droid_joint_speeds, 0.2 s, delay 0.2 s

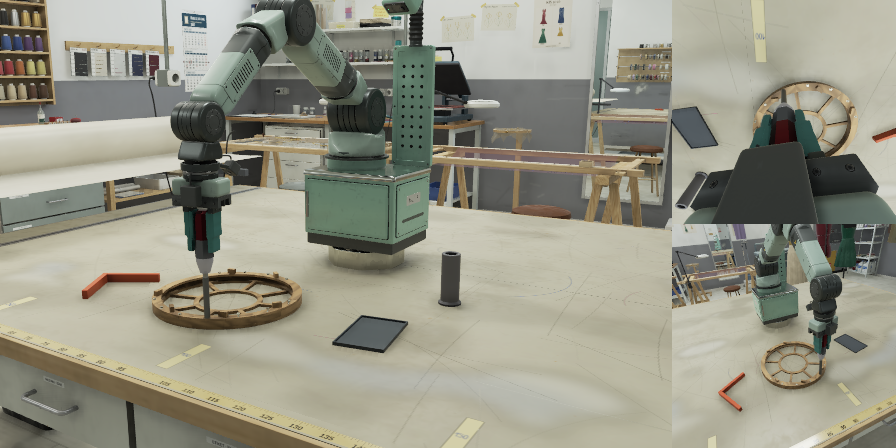R joints -3 52 -2 80 2 48 -12, 578 -15 165, 0 0 -100, 21 -98 0, 32. Camera 1460 827 465, -83 -52 -22, -53 85 0

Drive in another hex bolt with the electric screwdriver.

[-0.23, -0.08, -0.16, 0.13, -0.12, -0.13, 0.21, 1.00]
